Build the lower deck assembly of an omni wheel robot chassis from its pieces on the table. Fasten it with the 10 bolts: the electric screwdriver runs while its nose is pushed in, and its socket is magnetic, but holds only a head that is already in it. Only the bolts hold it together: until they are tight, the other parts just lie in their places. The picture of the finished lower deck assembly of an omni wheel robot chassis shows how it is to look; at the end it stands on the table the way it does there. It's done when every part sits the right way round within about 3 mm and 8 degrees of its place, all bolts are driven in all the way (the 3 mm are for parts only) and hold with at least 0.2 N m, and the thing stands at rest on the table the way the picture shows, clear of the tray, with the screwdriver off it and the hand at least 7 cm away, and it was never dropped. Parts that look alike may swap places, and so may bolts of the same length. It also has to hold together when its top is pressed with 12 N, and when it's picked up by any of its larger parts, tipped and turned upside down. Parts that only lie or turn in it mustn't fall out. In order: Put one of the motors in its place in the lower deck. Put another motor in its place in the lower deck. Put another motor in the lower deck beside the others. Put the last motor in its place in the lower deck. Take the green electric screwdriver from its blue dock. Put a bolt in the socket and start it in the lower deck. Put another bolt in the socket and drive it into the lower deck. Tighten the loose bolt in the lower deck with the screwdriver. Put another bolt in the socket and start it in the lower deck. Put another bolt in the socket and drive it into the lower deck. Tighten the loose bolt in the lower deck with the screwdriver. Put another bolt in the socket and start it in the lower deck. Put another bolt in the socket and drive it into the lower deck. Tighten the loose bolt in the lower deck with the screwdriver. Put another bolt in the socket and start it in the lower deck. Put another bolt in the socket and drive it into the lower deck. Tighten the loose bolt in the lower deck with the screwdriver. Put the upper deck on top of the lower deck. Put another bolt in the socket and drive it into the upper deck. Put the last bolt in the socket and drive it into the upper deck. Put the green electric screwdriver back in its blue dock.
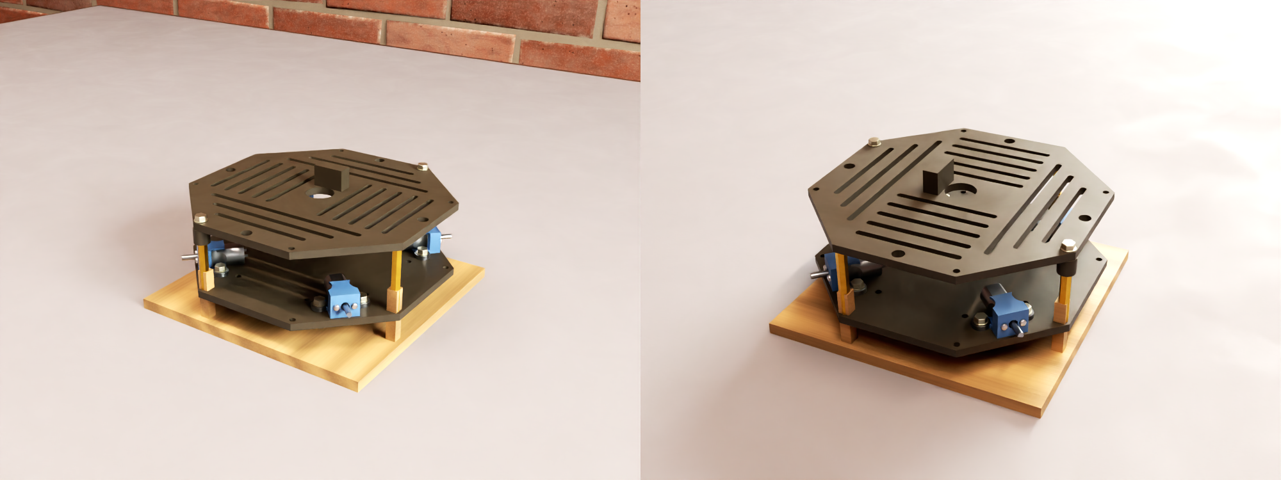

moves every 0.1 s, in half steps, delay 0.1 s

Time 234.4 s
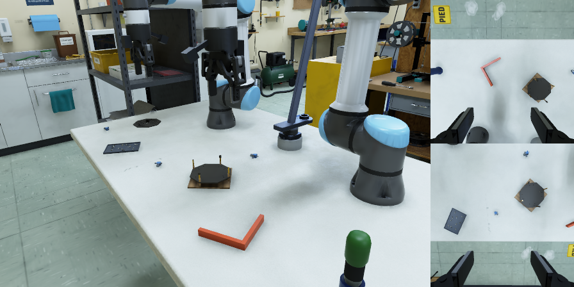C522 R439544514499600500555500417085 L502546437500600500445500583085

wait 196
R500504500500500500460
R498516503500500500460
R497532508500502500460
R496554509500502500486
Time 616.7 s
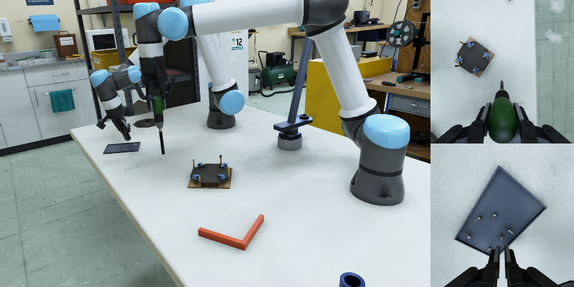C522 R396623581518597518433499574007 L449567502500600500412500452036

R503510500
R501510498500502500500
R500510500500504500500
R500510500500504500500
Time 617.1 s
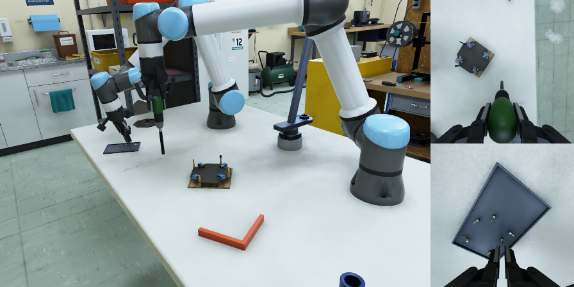C522 R396625581519597518435499576007 L449567502500600500412500452036

R500510500500504500500
R500512500
R500512500
R501508498
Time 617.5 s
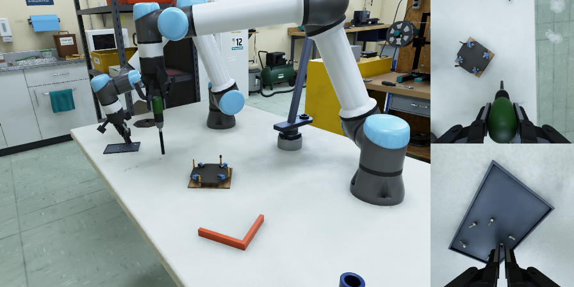C522 R396628581519597517436499577007 L449567502500600500412500452036

R501504498
R500500500
hold
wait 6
R500500500500500500493
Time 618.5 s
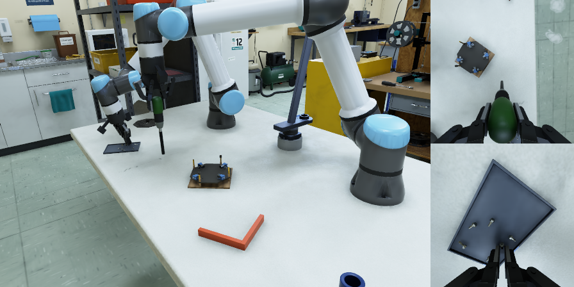C522 R396628581519597517436499577007 L449567502500600500412500452036

hold
hold
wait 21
R500498500
R500488500
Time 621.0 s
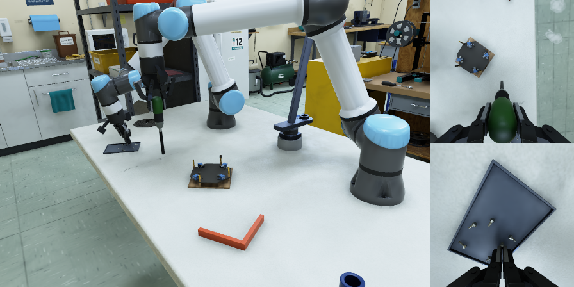C522 R396627581519597517436499577002 L449567502500600500412500452036

R501472498
R504452491
R506442480499496502500
R510454468494486505500
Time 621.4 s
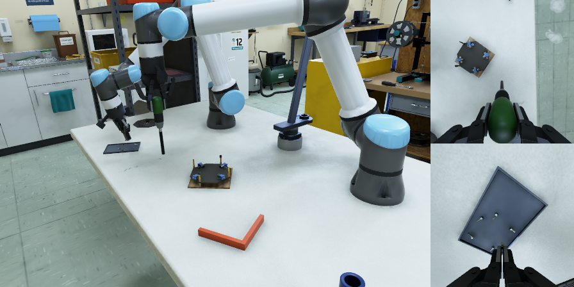C522 R397618579518597517435499576002 L449567502500600500412500452036

R513476460489474509500
R516492453483462515500
R516498445477452518500
R518500442473448518500
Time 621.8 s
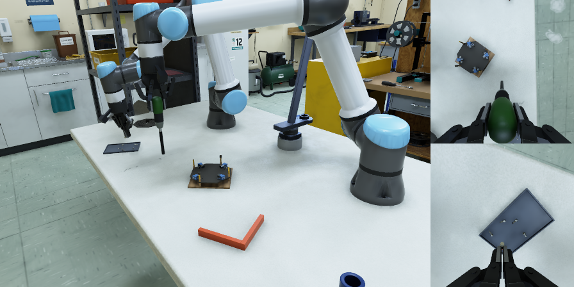C522 R400615568505600508417499556002 L449567502500600500412500452036

R521500442470448515500
R521500442469448513500
R521500442469448510500
R521500442468448504500
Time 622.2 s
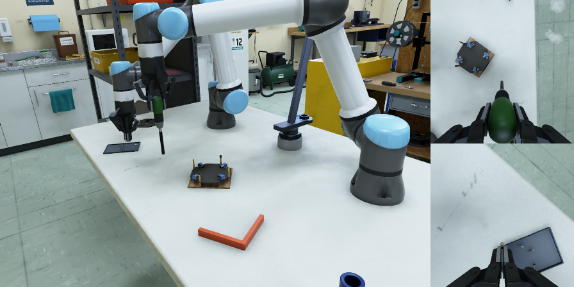C522 R405615555496599487402499519002 L449567502500600500412500452036

R523500443467448502500
R524500441465446498500
R524500441466446496500
R523500443467448492500
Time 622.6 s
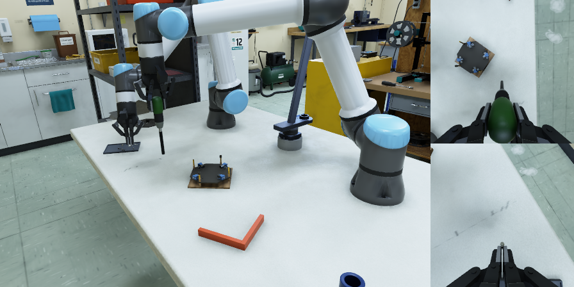C522 R410615542507593464402499478002 L449567502500600500412500452036

R524498441468448487500
R523498443470448484500
R523500443471448482500
R524500444473448479500
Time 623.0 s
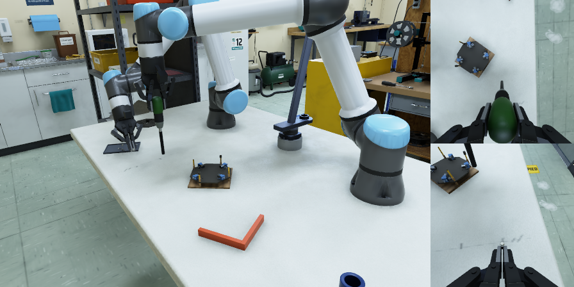C522 R416615529533582453419499442002 L449567502500600500412500452036

R526498445477448477500
R525496447478448475500
R523498446481446472500
R525498447485446470500
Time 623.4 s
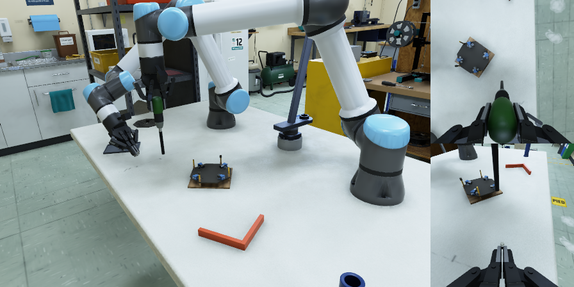C522 R422614516568564463453500412002 L449567502500600500412500452036

R528498446487446469500
R523496450489452470500
R520500458493458471500
R514510473498470479500
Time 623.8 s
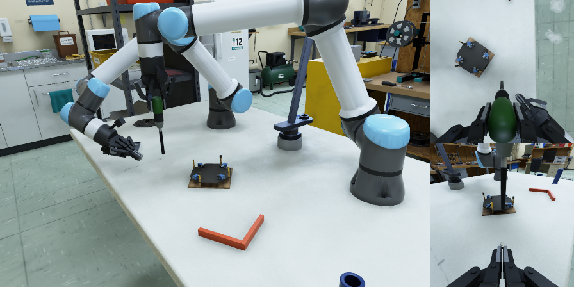C522 R426614507586549484482499402002 L449567502500600500412500452036

R511518484499484487500
R521516490499494494500
R541510494 L500498500
R561504493
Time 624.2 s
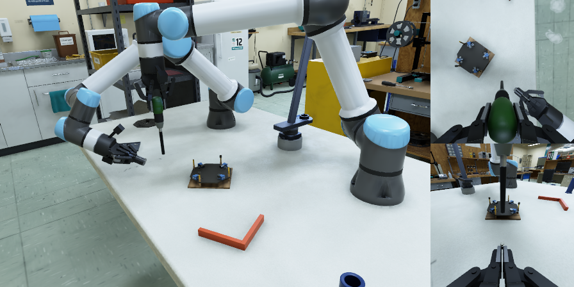C522 R432617504590543491490500401002 L449567502500600500412500452036

R572502491
R561500493
R539500496
R521500498
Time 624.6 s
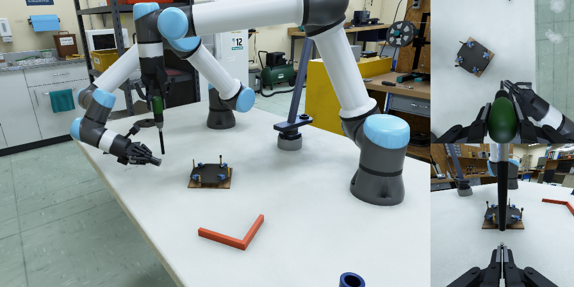C522 R445617503589544490489500401002 L449567502500600500412500452036

hold
hold
R498498499
hold
hold
